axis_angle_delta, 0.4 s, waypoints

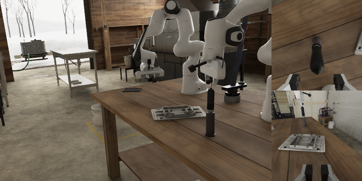R 408 -342 175, 33 94 -13, 94 -33 -1, 14. L 478 322 253, 7 -3 -100, -34 -94 0, 56. Camera 1281 1202 523, -42 -87 -24, -89 45 -6

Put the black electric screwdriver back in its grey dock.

right position: 0.0 0.0 0.0; rotation: -0.76 0.59 -0.28 0.1
left position: 0.0 -0.1 3.4; rotation: 0.13 0.99 0.03 0.2
